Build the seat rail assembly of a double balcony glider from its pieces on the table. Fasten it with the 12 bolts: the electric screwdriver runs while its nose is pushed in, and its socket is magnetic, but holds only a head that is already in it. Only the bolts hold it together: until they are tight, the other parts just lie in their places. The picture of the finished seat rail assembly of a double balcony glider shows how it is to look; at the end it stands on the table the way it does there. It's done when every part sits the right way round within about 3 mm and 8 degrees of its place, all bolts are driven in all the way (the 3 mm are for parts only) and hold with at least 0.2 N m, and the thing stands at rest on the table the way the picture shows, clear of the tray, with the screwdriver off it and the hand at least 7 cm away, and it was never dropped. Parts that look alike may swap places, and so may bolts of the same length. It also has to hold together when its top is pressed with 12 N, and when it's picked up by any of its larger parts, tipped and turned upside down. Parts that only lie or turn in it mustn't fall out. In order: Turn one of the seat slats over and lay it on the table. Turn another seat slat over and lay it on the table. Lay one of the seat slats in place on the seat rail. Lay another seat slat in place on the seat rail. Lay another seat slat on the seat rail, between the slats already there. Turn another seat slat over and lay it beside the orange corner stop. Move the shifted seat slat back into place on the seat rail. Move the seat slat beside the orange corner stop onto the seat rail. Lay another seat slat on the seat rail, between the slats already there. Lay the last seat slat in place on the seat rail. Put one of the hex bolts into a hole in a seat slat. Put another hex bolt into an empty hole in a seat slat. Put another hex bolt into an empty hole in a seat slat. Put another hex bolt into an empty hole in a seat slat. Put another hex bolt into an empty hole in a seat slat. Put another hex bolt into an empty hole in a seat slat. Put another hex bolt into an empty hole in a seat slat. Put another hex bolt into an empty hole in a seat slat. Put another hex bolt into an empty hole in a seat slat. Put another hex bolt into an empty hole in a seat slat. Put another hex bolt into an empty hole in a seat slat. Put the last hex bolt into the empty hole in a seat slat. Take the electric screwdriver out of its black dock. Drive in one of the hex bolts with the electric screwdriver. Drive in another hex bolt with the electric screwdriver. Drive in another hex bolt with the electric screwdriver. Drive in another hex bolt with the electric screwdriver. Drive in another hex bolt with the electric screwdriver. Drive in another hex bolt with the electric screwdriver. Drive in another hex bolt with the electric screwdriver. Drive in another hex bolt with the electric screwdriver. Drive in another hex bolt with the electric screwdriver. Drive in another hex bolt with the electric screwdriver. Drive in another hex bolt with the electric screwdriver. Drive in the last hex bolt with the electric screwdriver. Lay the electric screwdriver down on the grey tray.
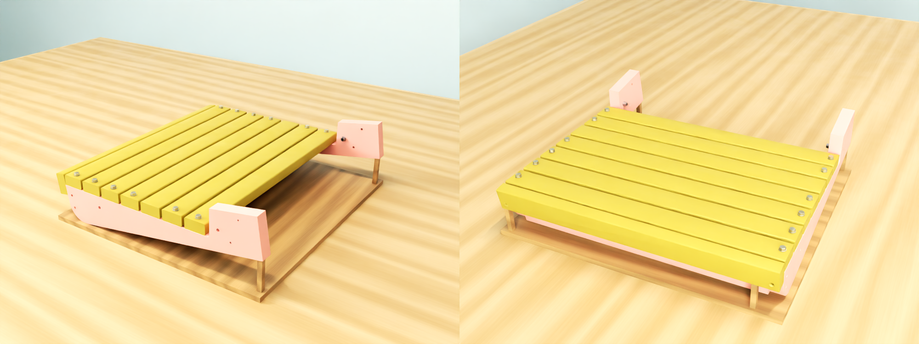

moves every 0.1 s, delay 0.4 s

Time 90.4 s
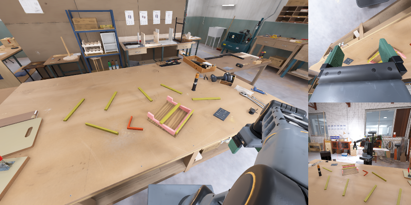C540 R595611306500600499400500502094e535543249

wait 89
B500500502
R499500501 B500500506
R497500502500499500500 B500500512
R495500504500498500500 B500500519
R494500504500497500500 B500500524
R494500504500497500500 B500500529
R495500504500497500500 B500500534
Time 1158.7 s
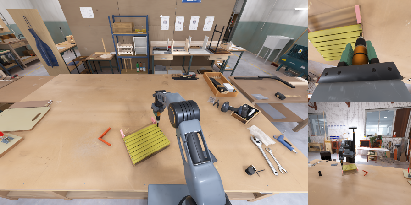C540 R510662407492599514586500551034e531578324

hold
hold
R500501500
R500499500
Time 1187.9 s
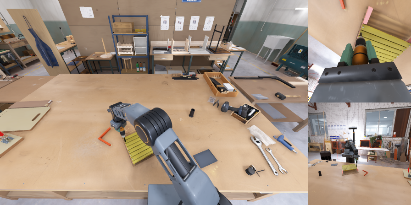C540 R445660369486599509551500586035e503575308

hold
R501504500
hold
hold
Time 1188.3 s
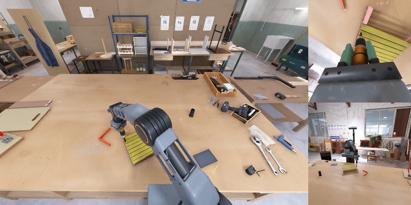C540 R445661369487599509551500586035e503575308

hold
hold
hold
R500504500
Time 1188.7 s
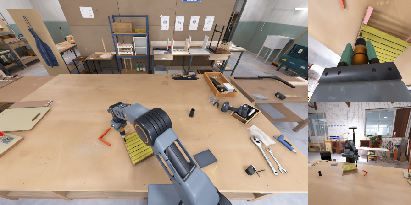C540 R445661369486599509551500586035e503575308

hold
hold
hold
hold
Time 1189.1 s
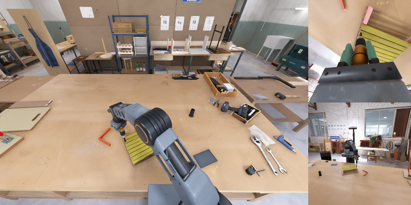C540 R445661369486599509551500586035e503575308

hold
hold
R501504500
hold
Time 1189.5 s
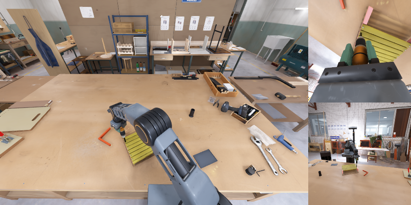C540 R445661369486599509551500586035e502575308

hold
R500504500
hold
R500504500
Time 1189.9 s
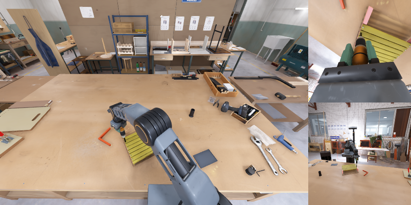C540 R445661369486599509551500586035e503575308

R501505500500500500500
hold
hold
R500505500
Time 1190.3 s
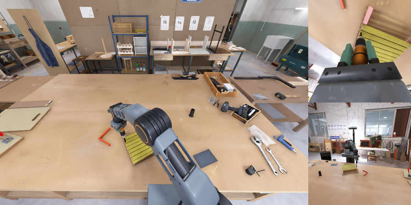C540 R445661369487599508550499586035e502576308

hold
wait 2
R500505500
hold
R500506500
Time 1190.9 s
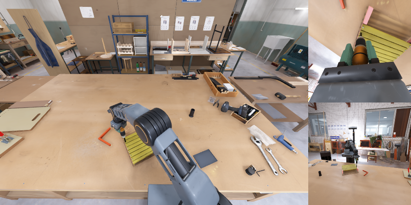C540 R445662369487599508551500586035e502576308

hold
R500499500
hold
hold
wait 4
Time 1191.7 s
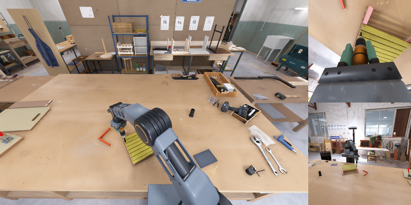C540 R445661369487599508551500586035e502575308

R501501500
R501499500
hold
hold
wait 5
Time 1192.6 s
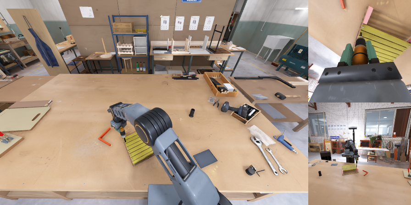C540 R445661369486599508551500586035e503575308

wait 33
R500499500
hold
R500496500
R500493500
R503488499
R508485498499499499500
R515486497498498499500
R522486496497497498500
R531487494496495497500
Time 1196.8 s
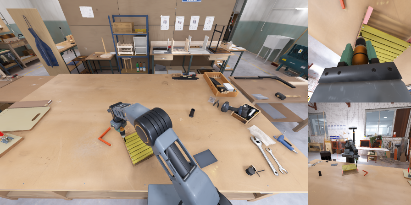C540 R445659369487599508551500586035e504574307

R537490492494493497500
R541494491492492498500
R543497491492492499500
R544499490492492499500
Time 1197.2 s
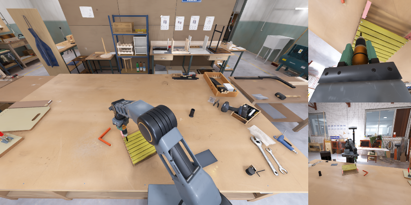C540 R453653367489599505547501588035e509568305

R544500490492492500500
R543502490491492502500
R543503491491492503500
R543503491492492504500
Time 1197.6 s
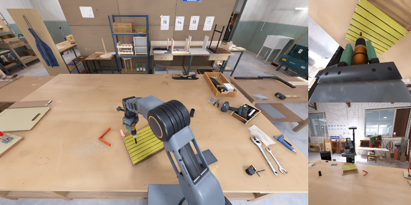C540 R468652364491599494538509592035e515563304

R543504491493492505500
R543504491493493506500
R543504491493493507500
R542505491494493508500
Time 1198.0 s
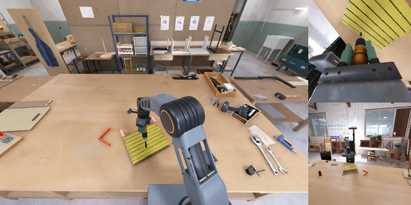C540 R487653360489598481526522594035e524560304

R542506491495494510500
R541507491495494510500
R541507492496494511500
R542508492497495512500
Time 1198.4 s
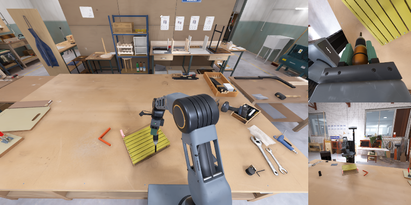C540 R506655356483594469513533593035e532558305

R542509492498495513500
R542510492499495513500
R542510492500496513500
R541510492501497514500
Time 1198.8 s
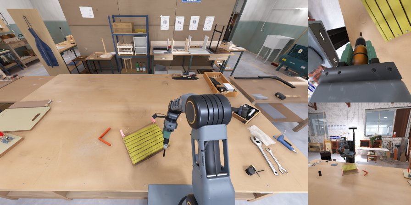C540 R526658351469587460497541591035e545559309

R541511492502497514500
R540511492503497514500
R539511493504497515500
R539511494505498515500
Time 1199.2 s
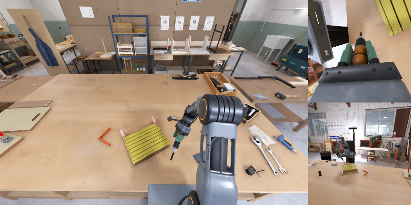C540 R542662348457580458484539591035e554562311

R538511494506499514500
R537511493507500514500
R537513494508500513500
R537515495508500512500
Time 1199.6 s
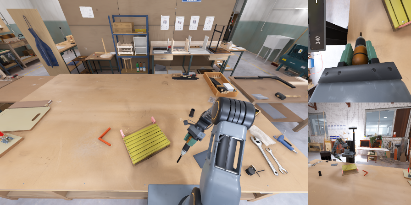C540 R562668344440569460471528592035e571571314

R536515495507500510500
R531515495505500508500
R524516496503501505500
R517515497502501503500
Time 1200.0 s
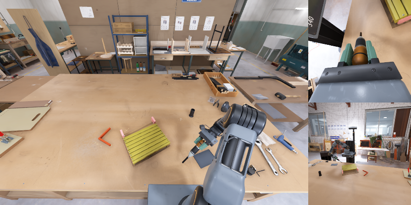C540 R578674342426559467467511594035e585581314

R510512498
R504508499
R501505500
R500502500
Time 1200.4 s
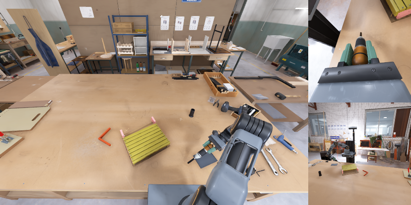C540 R590681340420554472468501595035e594591313

hold
hold
hold
hold
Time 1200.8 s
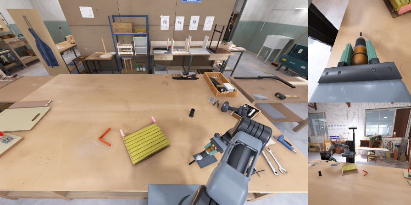C540 R593684339420553472467500595035e595593313

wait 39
R500500500500500501500
R500503500
R500504500
R500504500
R500502500500499501500
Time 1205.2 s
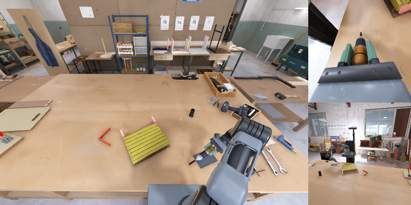C540 R592685339420553472467500595035e595593313

R500502500
hold
hold
hold
